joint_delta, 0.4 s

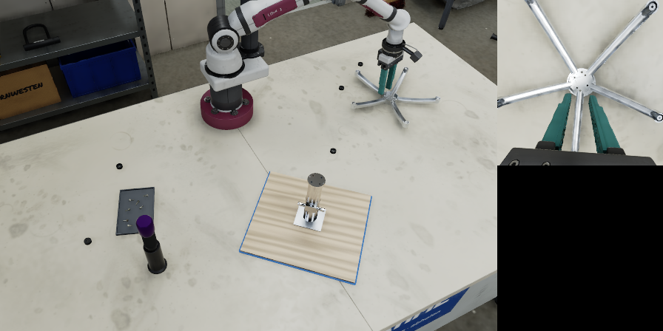R joints -75 60 65 -22 62 -134, 154 508 35, 8 2 -100, 27 -96 0, 30. Camera 1041 -421 1014, -59 28 -75, 43 90 0

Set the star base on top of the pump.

R538548389514602400532
